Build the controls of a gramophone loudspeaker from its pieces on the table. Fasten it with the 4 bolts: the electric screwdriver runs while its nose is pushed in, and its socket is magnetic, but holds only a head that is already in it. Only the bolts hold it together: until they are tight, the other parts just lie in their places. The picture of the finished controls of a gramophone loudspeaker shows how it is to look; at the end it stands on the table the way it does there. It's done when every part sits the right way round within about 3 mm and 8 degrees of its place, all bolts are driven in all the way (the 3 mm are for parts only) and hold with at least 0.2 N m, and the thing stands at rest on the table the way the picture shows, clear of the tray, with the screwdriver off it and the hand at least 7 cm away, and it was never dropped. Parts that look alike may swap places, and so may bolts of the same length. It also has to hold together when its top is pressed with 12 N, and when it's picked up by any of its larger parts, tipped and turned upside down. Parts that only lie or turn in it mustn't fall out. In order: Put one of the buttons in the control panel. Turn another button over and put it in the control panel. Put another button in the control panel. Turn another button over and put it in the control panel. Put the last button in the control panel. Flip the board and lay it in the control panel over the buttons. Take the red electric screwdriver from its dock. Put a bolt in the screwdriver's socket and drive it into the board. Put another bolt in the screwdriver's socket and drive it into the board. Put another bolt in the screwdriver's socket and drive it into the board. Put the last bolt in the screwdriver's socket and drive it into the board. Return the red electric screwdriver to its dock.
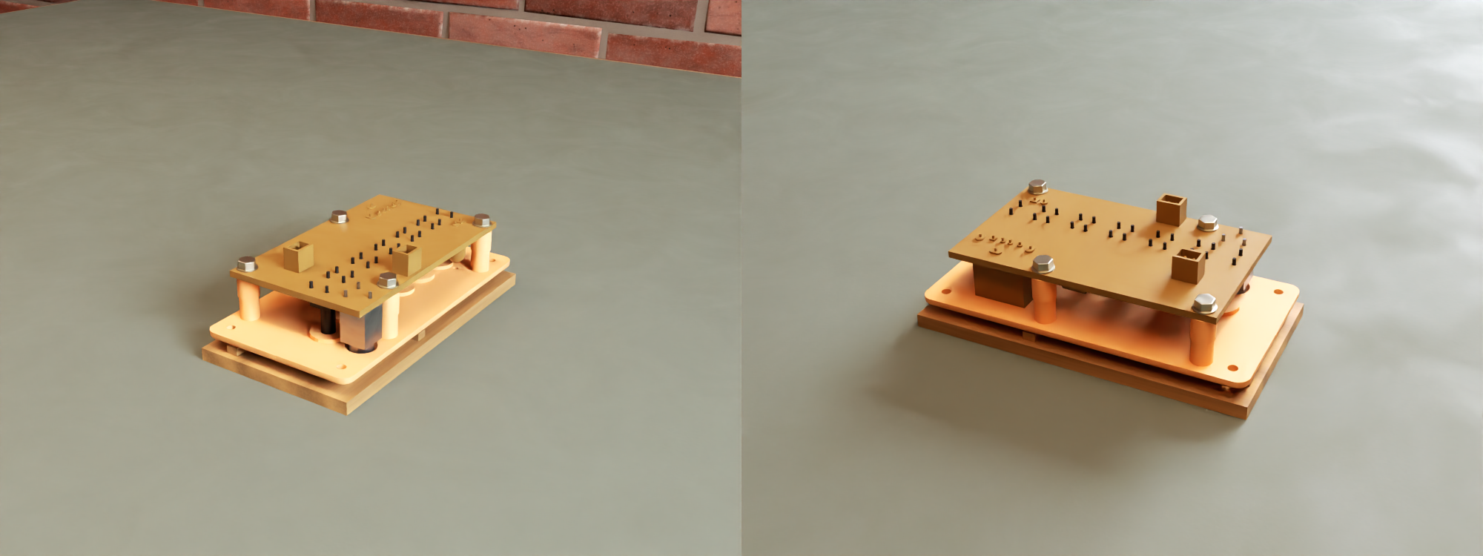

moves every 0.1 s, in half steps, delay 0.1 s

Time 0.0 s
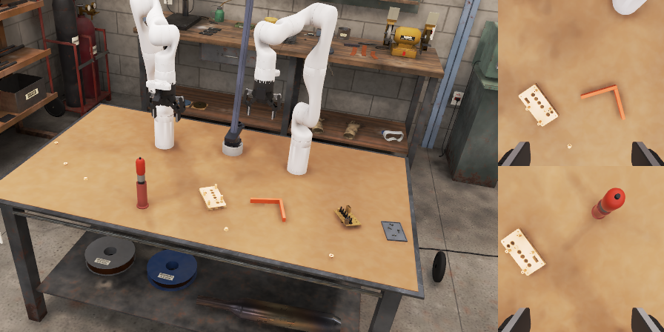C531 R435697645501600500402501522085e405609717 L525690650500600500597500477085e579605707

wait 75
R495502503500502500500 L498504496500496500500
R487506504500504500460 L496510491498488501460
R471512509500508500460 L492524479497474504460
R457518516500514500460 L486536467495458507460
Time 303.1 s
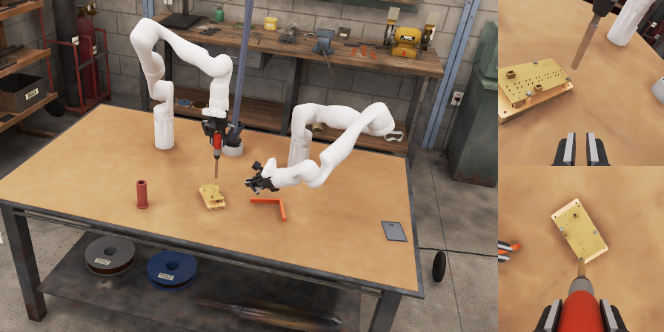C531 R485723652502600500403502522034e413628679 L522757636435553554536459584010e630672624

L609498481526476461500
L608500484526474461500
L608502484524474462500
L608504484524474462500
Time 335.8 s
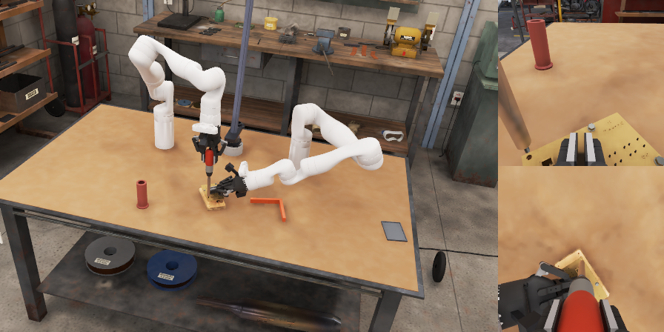C531 R479725623502600500403502522034e414640666 L482768634410542513514501599006e626702614

R502504499
R502506499
R502506499e497508495
R500506500
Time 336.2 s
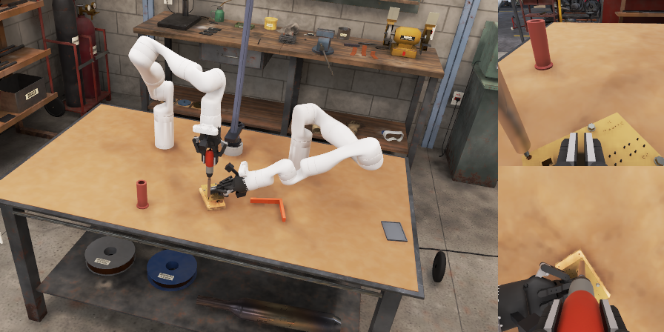C531 R480726622502600500403502522034e414641665 L482768634410542513514501599006e626702614

R500504500
R502500499
R503500501
R501500502
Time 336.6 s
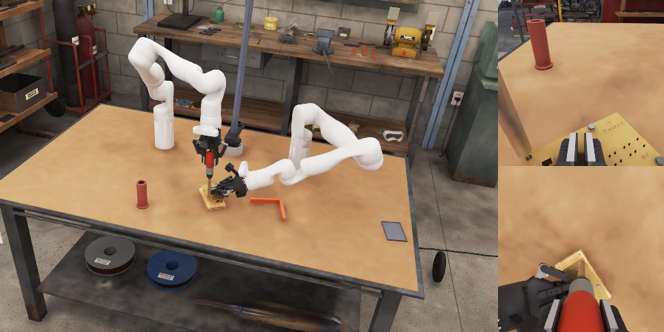C531 R480727622502600500403502522034e414642665 L482768634410542513514501599006e626702614

R497500504
R496500502
R495500498
R498500496
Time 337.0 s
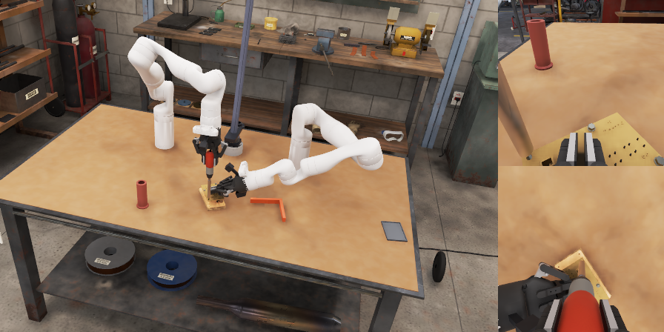C531 R480727623502600500403502522034e413641665 L482768634410542513514501599006e626702614

R503500496
R504500500
R504500505
R500498504
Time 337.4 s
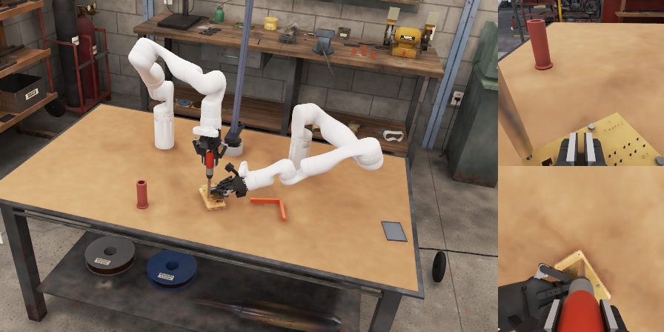C531 R480728623502600500403502522034e414642664 L482768634410542513514501599006e626702614

R496498502
R495498498
R498498496
R503498496
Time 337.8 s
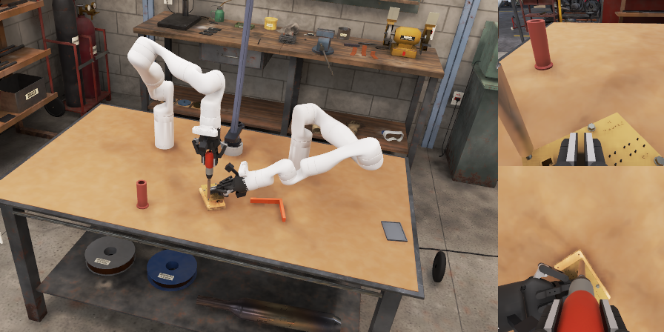C531 R479728623502600500403502522034e413641665 L482768634410542513514501599006e626702614

R504500500
hold
R500502500
hold
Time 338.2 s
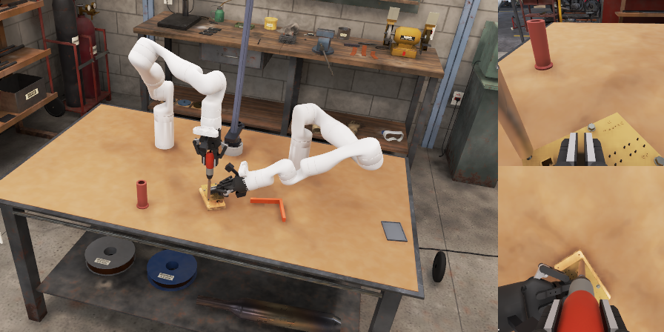C531 R480728623502600500403502522034e414642664 L482768634410542513514501599006e626702614

hold
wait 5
R500502500
R500506500
R501512502
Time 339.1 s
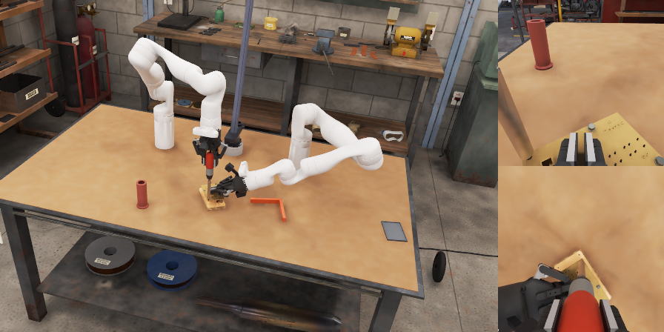C531 R480729623502600500403502522034e414642664 L482768634410542513514501599006e626702614

R501512502
R500516500
R500516500
hold
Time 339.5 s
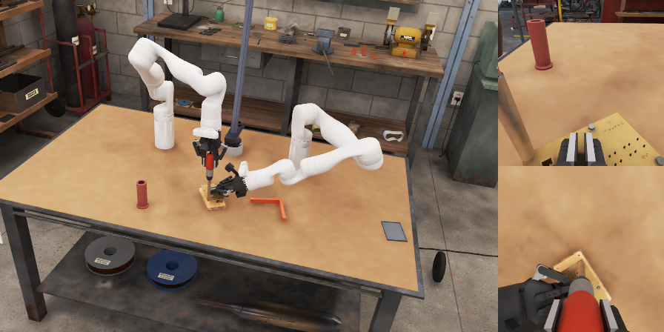C531 R480730623502600500402502522034e414642664 L482768634410542513514501599006e625702614

R500514500
R500516500
hold
R498516501
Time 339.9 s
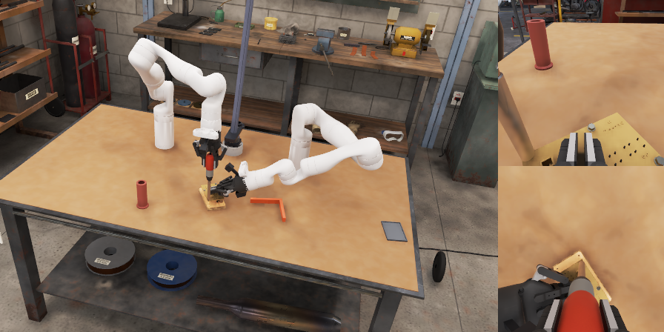C531 R480730623502600500403501522034e414642664 L482768634410542513514501599006e625702614

hold
R498518501
hold
R500518500
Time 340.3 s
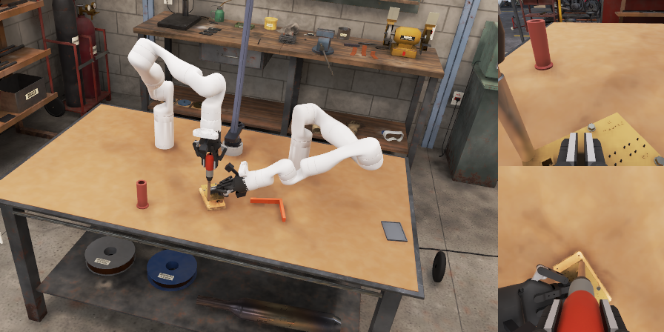C531 R480730623502600500403502522034e413642664 L482768634410542513514501599006e625702614

hold
R500518500
hold
hold
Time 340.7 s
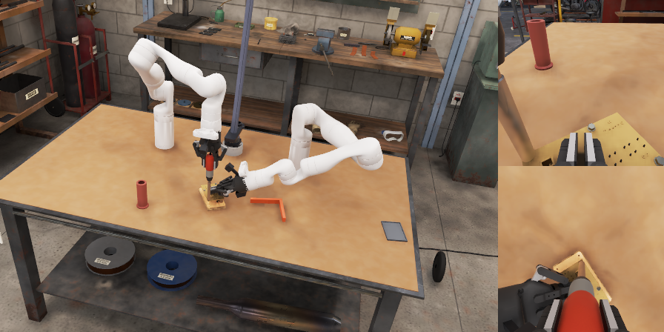C531 R480731623502600500403501522034e414642664 L482768634410542513514501599006e625702614

hold
hold
hold
hold
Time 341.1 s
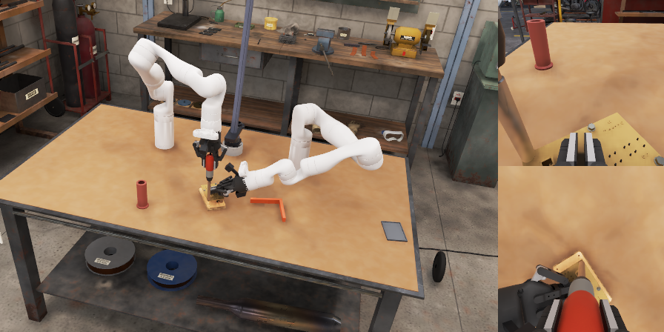C531 R480731623502600500403501522034e414643664 L482768634410542513514501599006e625702614

R498516501
hold
hold
hold
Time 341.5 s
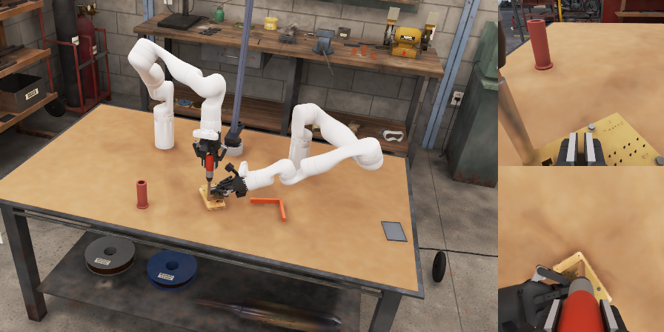C531 R480731623502600500403502522034e413642664 L482768634410542513514501599006e625702614

hold
hold
hold
hold
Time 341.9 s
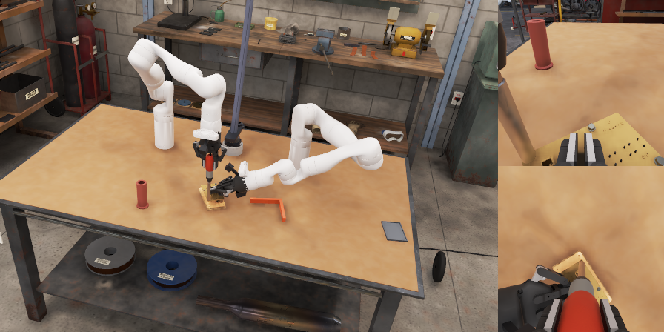C531 R480731623502600500403502522034e413643664 L482768634410542512514501599006e625702614

hold
hold
hold
hold
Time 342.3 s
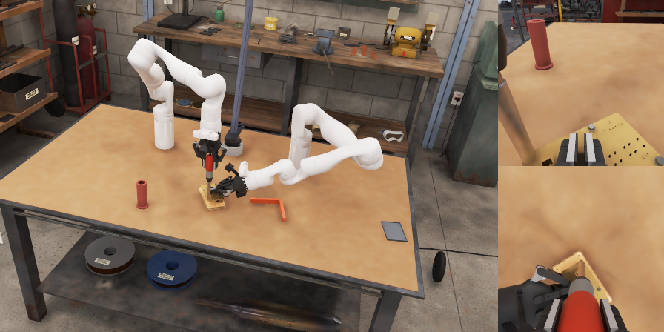C531 R480731623502600500402502521034e413643664 L482768634410542513514501599006e625702614

R500512500
R498506501
R498500501
R498492501
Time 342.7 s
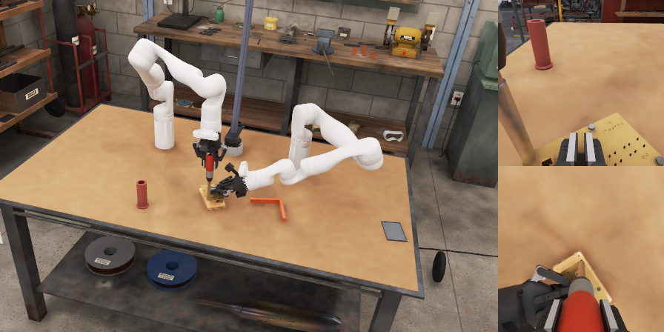C531 R480731623502600500402502522034e414642664 L482768634410542513514501599006e625702614

R498488501
R499478503
R501466502
R503468501
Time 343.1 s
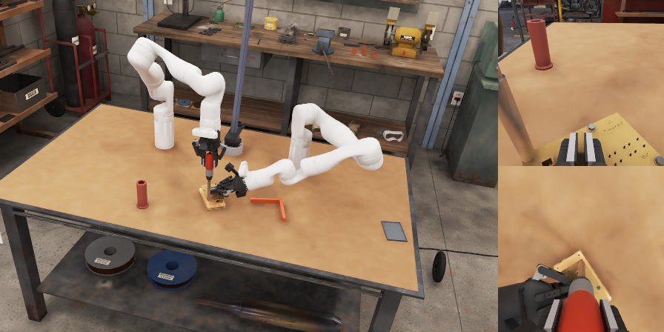C531 R479729623502600500403502522034e413641665 L482768634410542513514501599006e625702614

R502478499
R501484497
R500488500
hold
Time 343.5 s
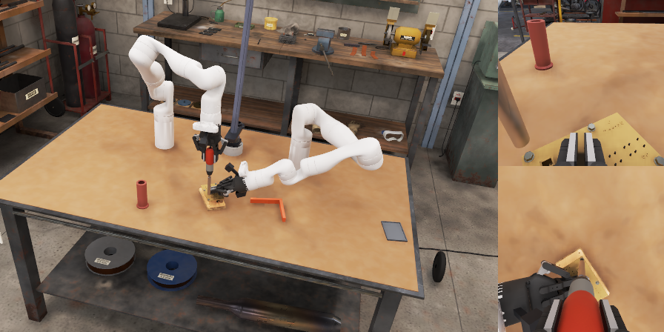C531 R480723623502600500403502522034e414640666 L482768634410542513514501599006e625702614

R500498500
hold
hold
hold
hold
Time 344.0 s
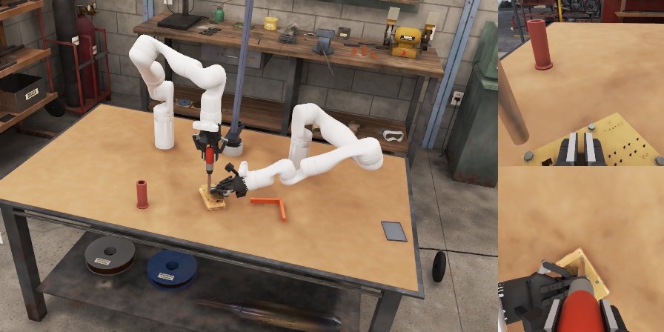C531 R480723623502600500403502522034e414640666 L482768634410542513514501599006e625702614

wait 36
R493494499500502500500
R482486500500506500500 L501508502
R465476497500512500500 L503502501
R449470496500516500500 L506494499
R431464495500522500500 L514480498499500498500
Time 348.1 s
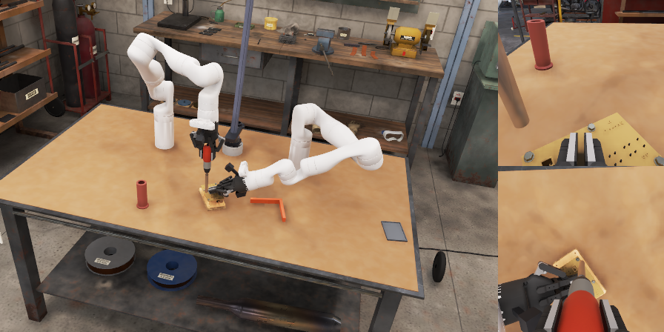C531 R476721623502600500404502527034e412638668 L482768634410542513514501599006e625702614

R418458495500526500500e447476532 L524464495500500496500
R408458493500528500500 L538454491499500489500
R404462495500530500500 L554452483498500481539
R401466497500532500500 L571456481496500473500
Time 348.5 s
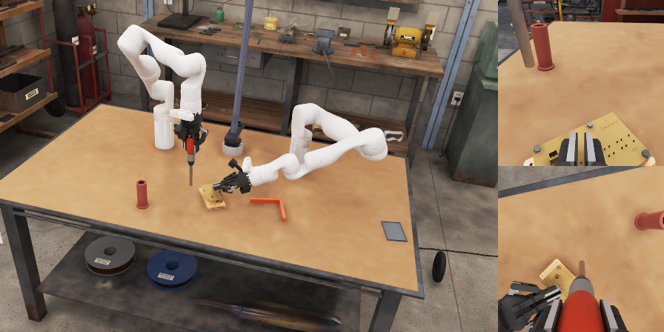C531 R460713621502600499410502544034e401633675 L488762633412546512514500599006e628690617

R397468498500532500500 L589464482494500465500
R393474498500530500500 L600476481494502461500
R394478496500530500500 L605484478495502458500e449336598
R402486494501528502500 L605492474494500456500
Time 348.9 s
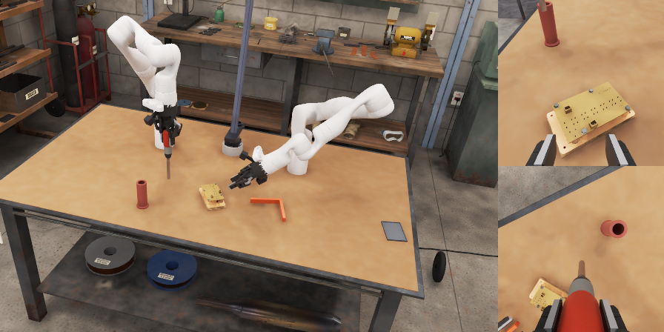C531 R438706621502600499422503563034e390628685 L506754629425566510514501599044e627653633

R412498496501526502500 L602494471493500459500
R429516496500520500500e465504515 L589500477496502464500
R446532495500516500500 L573504481497502470500
R467552496500510500500 L549506487497502479500
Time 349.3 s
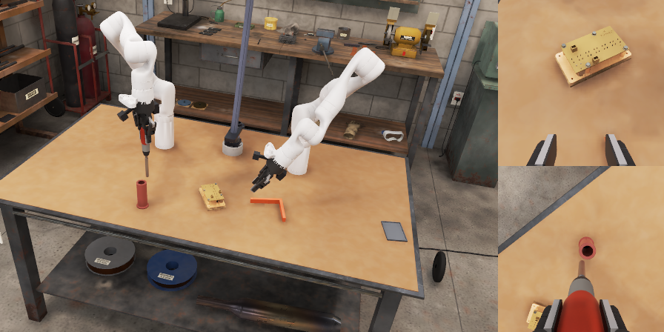C531 R419706620502600498436502576034e382626690 L527753624447584507514501599045e615630650

R483564497 L531504492498500486500
R494570496500502500500
R499570498
R501568502 L500502500
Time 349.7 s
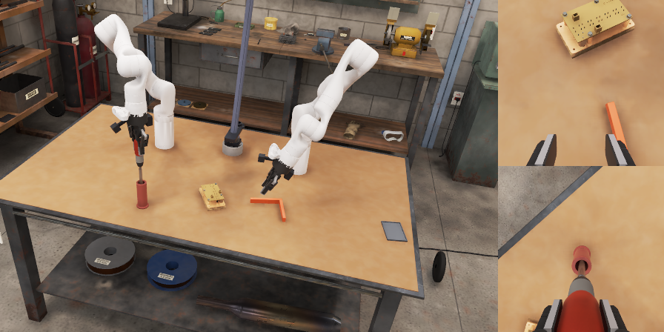C531 R414719619502600499440502580034e378629689 L534753622456590506514501599045e610625654

R502562504
R501552502
R500544500
R502528499
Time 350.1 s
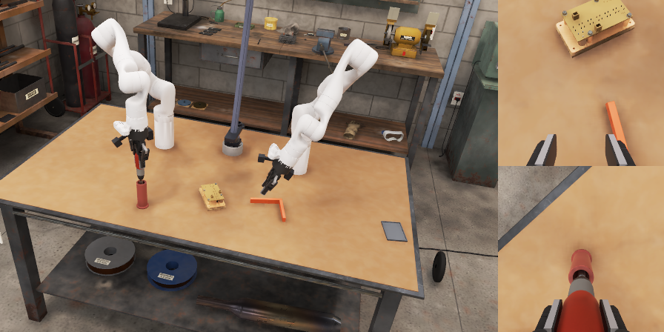C531 R414733619501600499440502580034e376633685 L534754622456590506514501599045e610625654

R500518500
R500508500
R500506500
hold
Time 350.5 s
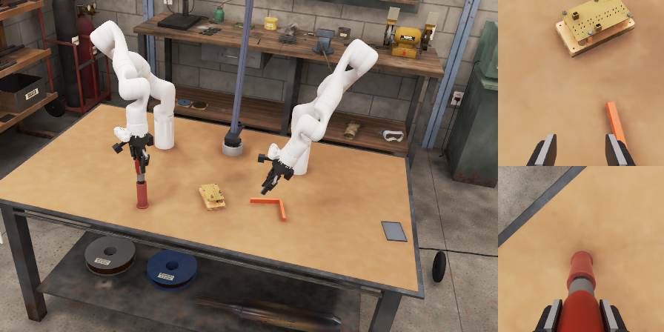C531 R415738619502600499440502580034e375634684 L534754622456590506514501599045e610625654

hold
hold
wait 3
R498500501498500501526
hold
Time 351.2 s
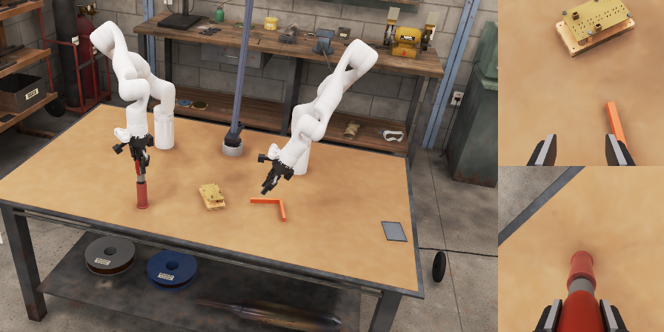C531 R415738619502600499440502580034e375634684 L534754622456590506514500599045e610625654

hold
hold
R500498500
R502490499
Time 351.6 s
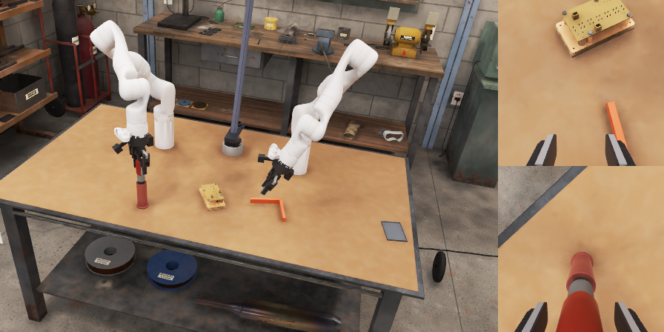C531 R414738619502600498440503580060e375634684 L534754622456590506514501599045e610625654

R503478501
R503464501
R500450500
R500434500e506488513
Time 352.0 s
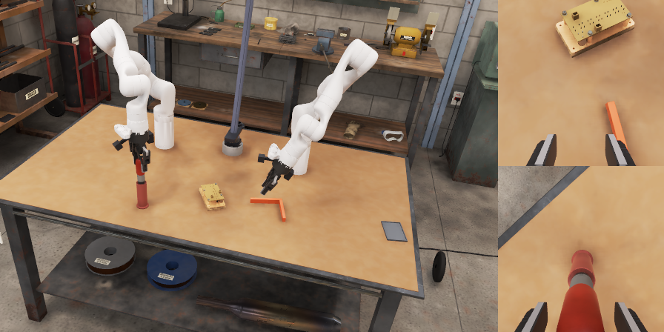C531 R415734619502600498440503580060e376632686 L534754622456590506514501599045e610625654

R501428502
R498438501
R497450499
R500466500
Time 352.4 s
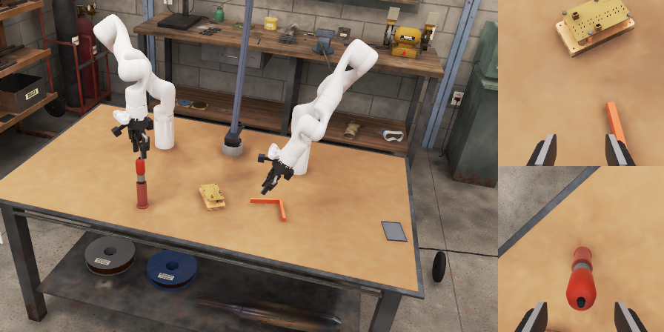C531 R415720620502600497440503580060e377629690 L534754622456590506514501599045e610625654

R502478499
R500490500503500501500
hold
hold
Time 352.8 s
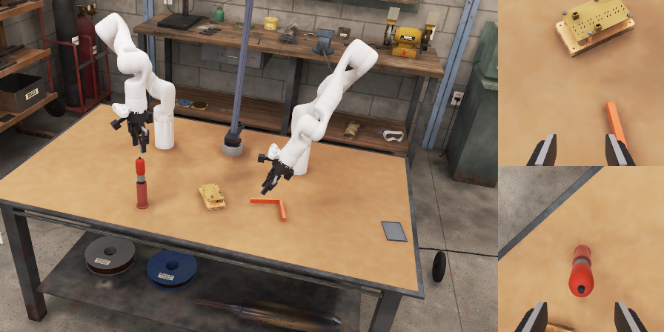C531 R415714619502600498440502580060e379628690 L534754622456590506514500599045e610625654

R500502500
hold
hold
hold
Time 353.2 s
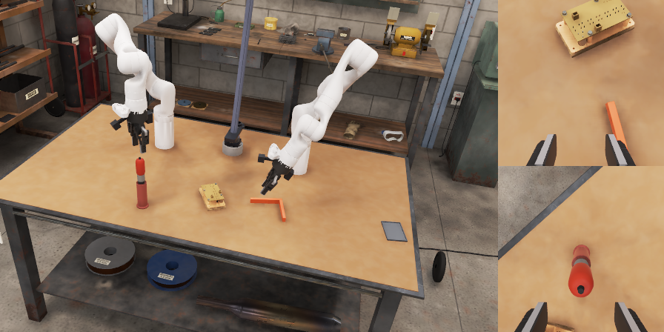C531 R415715619501600499440502580060e379628690 L534754622456590506514501599045e610625654

hold
hold
hold
hold
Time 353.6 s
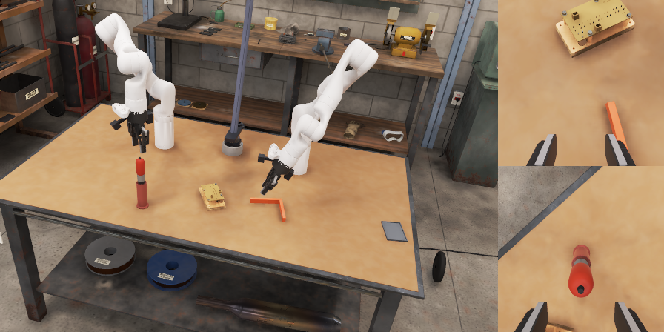C531 R415715619501600499440502580060e379628690 L534754622456590506514501599045e610625654

done
